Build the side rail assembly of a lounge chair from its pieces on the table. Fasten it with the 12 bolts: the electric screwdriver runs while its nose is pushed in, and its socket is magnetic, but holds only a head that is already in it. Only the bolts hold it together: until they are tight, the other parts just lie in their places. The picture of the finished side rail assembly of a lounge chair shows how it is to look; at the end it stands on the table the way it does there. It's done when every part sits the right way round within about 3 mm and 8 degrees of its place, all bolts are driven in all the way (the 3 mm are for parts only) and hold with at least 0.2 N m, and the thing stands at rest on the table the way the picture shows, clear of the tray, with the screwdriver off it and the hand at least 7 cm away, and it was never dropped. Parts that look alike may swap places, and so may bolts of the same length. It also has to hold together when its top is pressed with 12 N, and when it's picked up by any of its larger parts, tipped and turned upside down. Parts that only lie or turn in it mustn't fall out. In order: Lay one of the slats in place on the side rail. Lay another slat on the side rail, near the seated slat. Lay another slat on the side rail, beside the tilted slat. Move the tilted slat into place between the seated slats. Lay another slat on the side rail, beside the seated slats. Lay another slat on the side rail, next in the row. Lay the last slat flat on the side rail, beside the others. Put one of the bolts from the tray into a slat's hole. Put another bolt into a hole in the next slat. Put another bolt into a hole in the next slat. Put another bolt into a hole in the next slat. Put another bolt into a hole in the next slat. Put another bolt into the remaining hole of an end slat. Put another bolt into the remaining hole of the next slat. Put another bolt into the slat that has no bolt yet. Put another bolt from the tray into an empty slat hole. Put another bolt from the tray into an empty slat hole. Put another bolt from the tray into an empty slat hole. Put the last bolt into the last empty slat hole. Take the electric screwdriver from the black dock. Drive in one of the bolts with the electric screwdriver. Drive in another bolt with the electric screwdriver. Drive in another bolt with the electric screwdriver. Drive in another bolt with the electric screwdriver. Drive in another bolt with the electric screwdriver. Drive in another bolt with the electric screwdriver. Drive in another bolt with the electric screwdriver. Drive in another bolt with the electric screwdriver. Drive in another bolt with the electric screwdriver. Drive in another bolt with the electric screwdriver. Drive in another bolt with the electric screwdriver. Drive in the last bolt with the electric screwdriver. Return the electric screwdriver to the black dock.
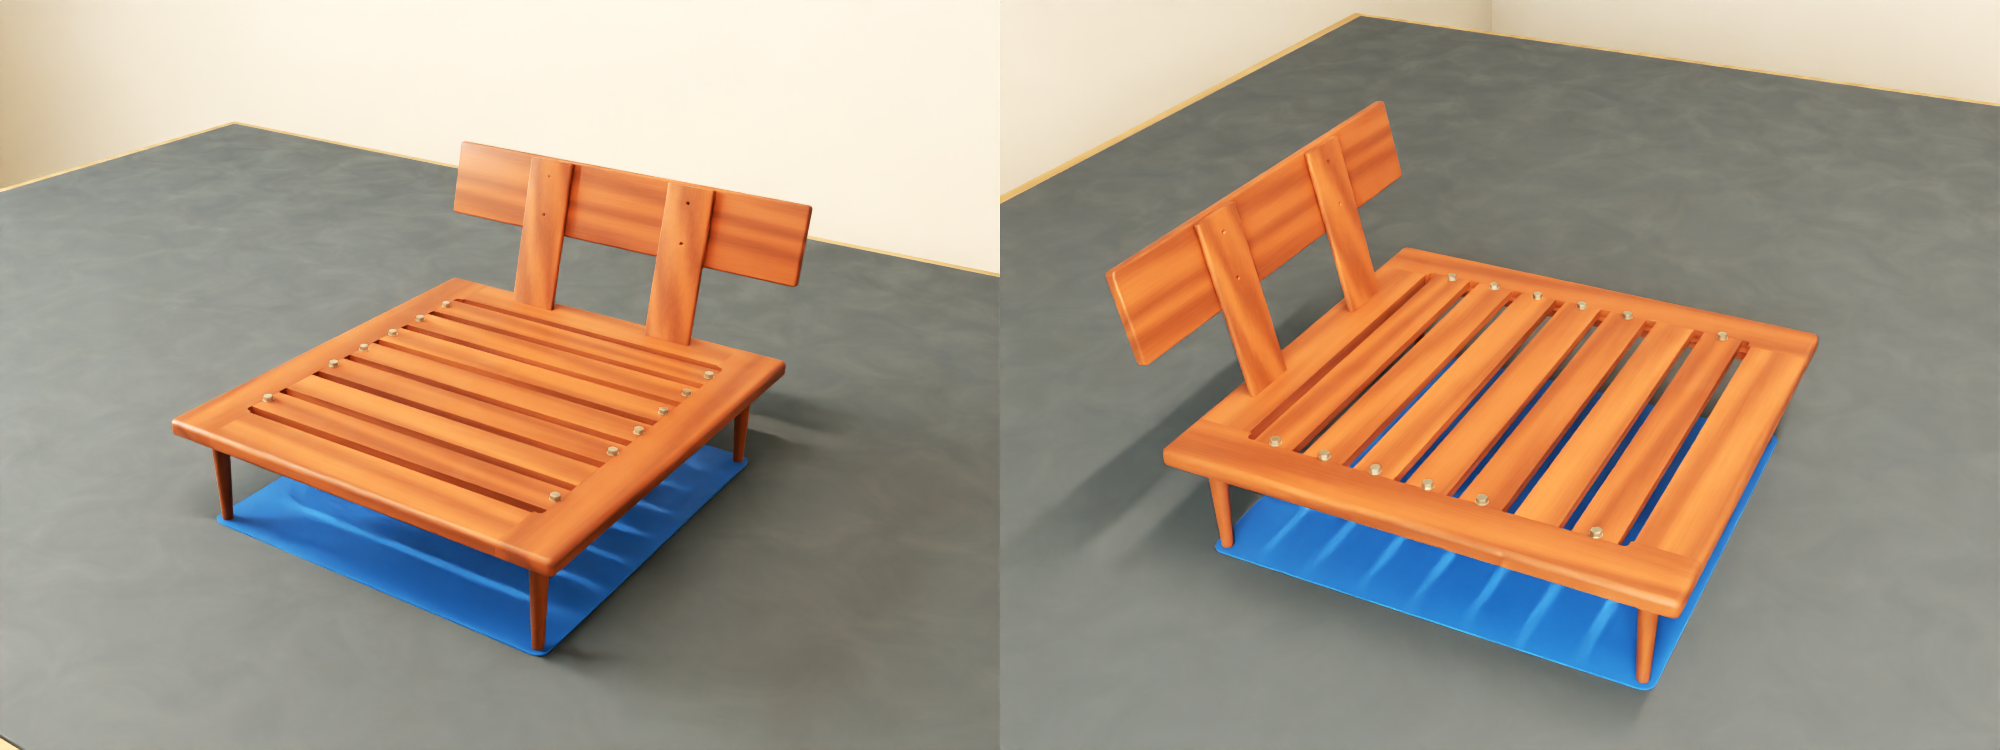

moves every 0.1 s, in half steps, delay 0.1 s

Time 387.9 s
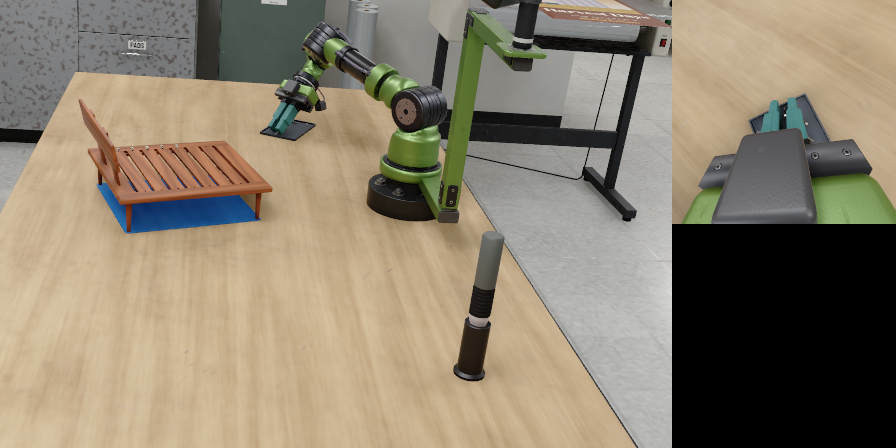C523 R484679808456566439419500559012e510614771

R500500500492500506500
R500500500496500505500
hold
hold
hold
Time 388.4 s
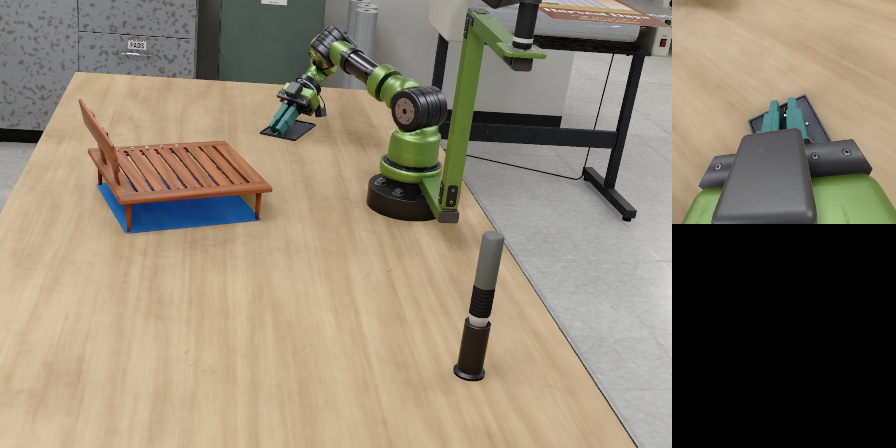C523 R484680808453562437419500559012e513615773

hold
hold
hold
R500500500500500500488
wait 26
R500494500
R500482500501500497500
